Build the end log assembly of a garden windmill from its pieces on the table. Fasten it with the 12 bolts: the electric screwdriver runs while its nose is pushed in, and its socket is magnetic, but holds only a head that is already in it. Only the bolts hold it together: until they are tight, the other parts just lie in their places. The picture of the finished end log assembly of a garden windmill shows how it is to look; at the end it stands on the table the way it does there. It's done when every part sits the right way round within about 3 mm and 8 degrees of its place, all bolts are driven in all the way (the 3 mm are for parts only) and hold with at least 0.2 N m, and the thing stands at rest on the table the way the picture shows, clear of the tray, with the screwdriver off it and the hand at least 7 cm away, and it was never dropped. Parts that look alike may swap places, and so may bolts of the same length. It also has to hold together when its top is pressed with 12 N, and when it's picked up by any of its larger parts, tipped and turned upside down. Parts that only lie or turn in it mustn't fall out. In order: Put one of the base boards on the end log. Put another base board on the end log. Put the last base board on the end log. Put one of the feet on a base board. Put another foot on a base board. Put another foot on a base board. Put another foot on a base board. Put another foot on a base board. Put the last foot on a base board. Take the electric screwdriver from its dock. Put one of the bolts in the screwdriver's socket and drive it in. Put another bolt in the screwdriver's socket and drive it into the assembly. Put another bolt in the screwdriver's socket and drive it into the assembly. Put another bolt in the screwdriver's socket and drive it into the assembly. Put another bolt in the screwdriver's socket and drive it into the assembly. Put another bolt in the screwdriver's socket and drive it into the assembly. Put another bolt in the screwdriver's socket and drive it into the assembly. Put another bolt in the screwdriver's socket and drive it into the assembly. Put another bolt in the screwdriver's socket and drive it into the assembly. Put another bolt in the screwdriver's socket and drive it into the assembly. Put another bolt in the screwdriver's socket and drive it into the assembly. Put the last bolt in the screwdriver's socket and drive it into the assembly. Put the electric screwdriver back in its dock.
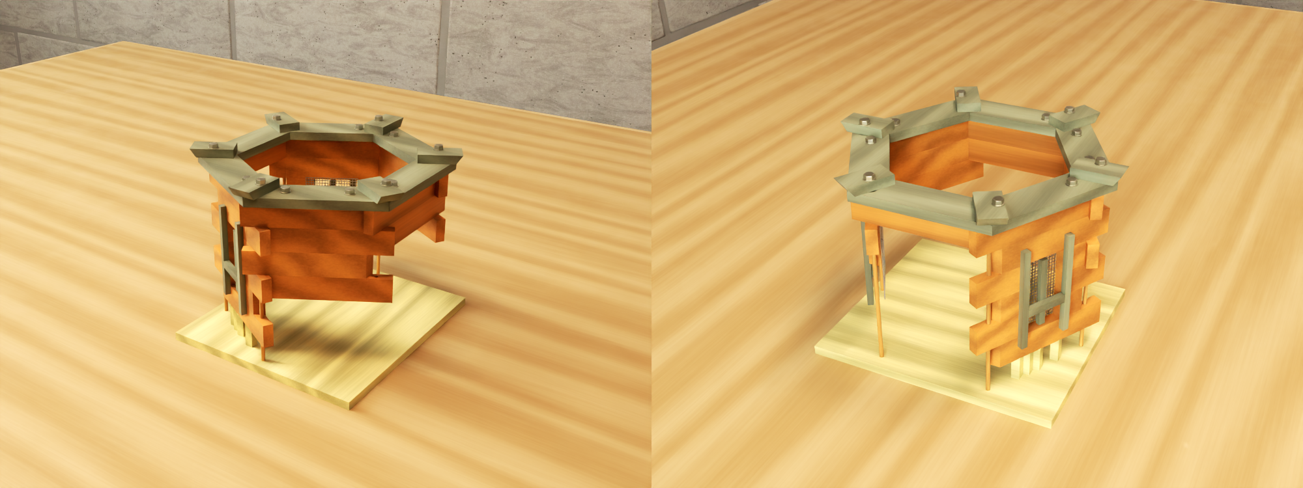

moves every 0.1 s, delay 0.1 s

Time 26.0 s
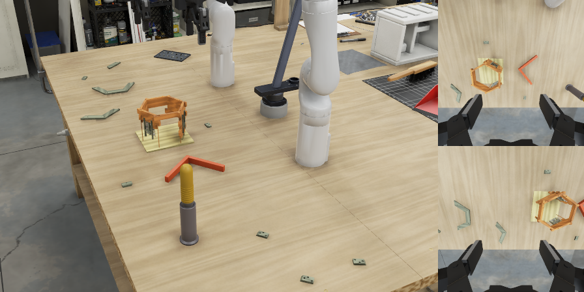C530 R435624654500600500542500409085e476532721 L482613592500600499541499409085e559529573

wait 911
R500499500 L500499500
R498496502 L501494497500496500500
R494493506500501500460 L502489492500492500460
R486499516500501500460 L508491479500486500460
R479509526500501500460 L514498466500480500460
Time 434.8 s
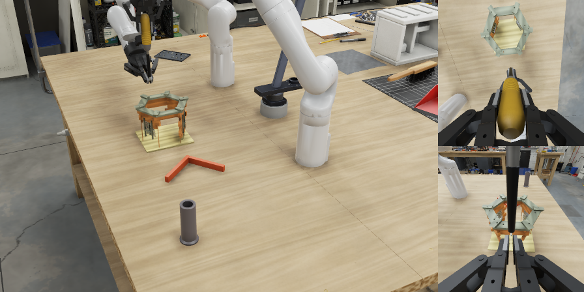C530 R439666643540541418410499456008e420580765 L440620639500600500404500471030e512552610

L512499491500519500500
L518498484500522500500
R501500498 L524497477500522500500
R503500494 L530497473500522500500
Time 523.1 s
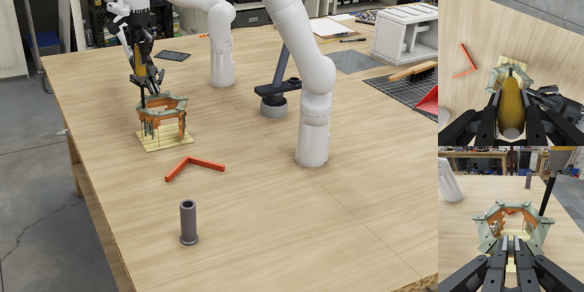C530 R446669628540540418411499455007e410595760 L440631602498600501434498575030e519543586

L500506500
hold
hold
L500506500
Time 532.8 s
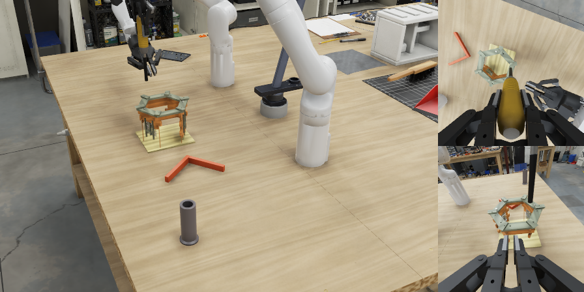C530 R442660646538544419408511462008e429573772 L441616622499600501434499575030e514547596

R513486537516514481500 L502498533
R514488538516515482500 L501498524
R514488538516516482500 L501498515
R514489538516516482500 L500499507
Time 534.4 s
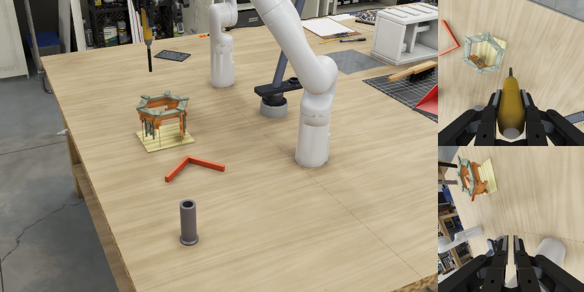C530 R464644715519577439491563577008e499529738 L442615639499600501434499575030e511551604

R503503542511523487500
R502505542510524487500
R501507543510524488500
R501509542510524489500
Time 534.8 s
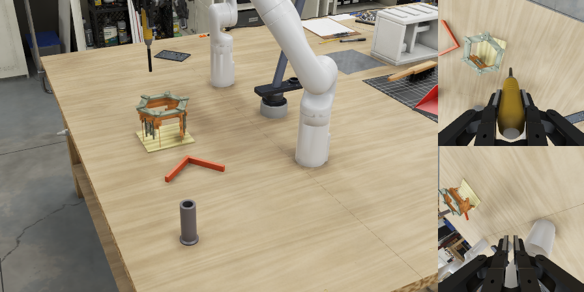C530 R466645733514582445530549582008e500529737 L442615639499600501434499575030e511551604

R500511542510524489500
R498513542510525490500
R496514542509526491500
R495516542508526491500e496504522
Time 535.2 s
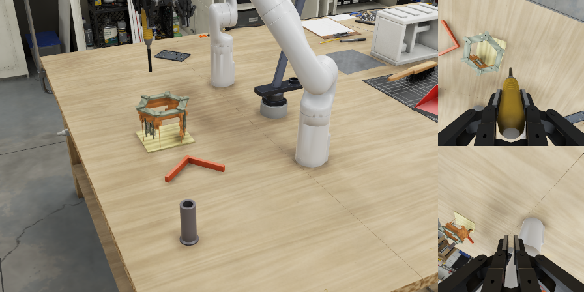C530 R466649750508588452564532570008e499530742 L442615639499600501434499575030e511551604

R494518540508526491500
R493520537508526492500 L500499500
R491522534507526493500
R489524532506527494500
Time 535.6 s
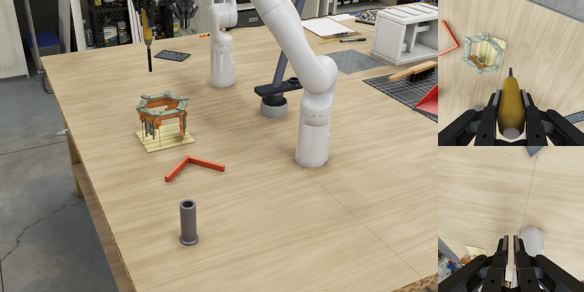C530 R464657767503592460590516542008e496532752 L442615639499600501434499575030e511551604

R488527531506527494500
R487528530506527494500
R486529528506527495500
R486529526505528496500
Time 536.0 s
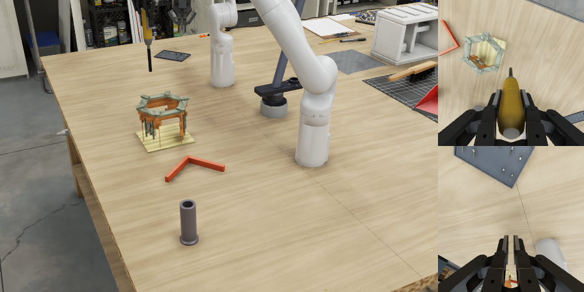C530 R459668780497594467600505504008e491535762 L442615639499600501434499575030e511551604

R487530523504527497500e489510521
R488532520504524497500
R488533517503519498500
R489533512502511499500
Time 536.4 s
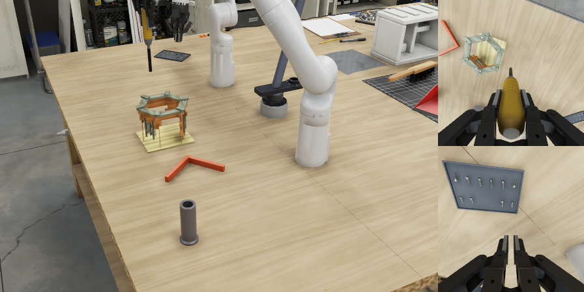C530 R454681790491596474594500466008e485540772 L442615639499600501434499575030e511551604

R492530508501505500500
R495523503
R498514501
R499506500501500501500
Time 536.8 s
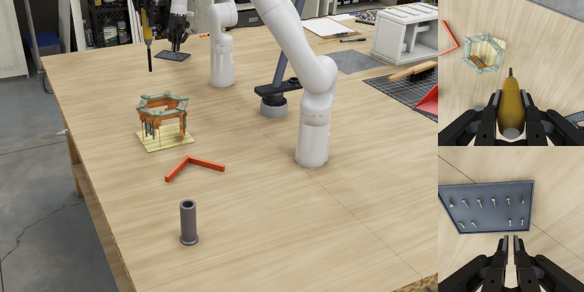C530 R450693794489597476589499455008e479547782 L442615639499600501434499575030e511551604

hold
hold
hold
hold
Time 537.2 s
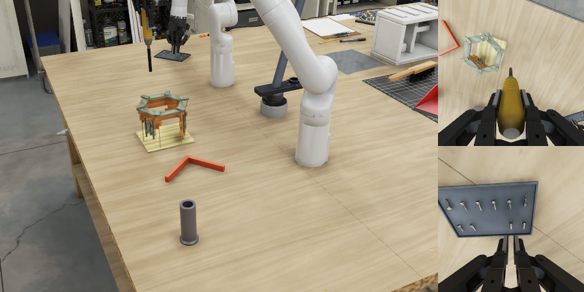C530 R450695794488597477589500455008e479548783 L442615639499600501434499575030e511551604

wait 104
R500502500
R500505500
R501509500500499500500
R501512500
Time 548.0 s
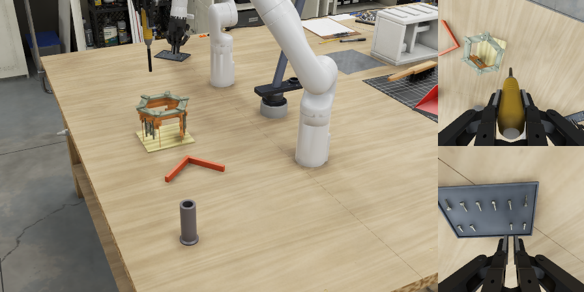C530 R450696794489597477590500455008e479548783 L442615639499600501434499575030e511551604

R500512500500499500500
R500509500
R500505501
hold
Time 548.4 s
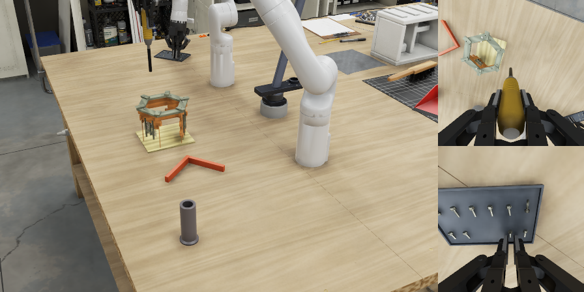C530 R450700794489597477590500457008e477551787 L442615639499600501434499575030e511551604

R500502500500500500495
hold
hold
hold
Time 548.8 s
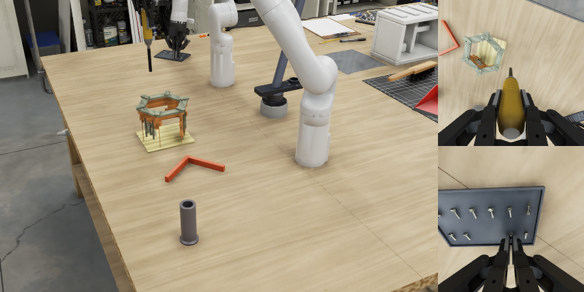C530 R450700795489597477590500457002e477551787 L442615639499600501434499575030e511551604

hold
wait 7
R500499499 L500499500500499500500
R500493500 L499499501500496500500
R502483498500498500500 L499499501500491500500
